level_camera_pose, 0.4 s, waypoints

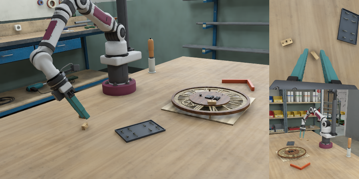R -206 380 890, 46 88 10, 56 -20 -81, 34. Camera 428, -2 31 95, 100 6 0
R448595473546588510556480419034

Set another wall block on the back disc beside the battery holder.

R448596472570571502522481404040
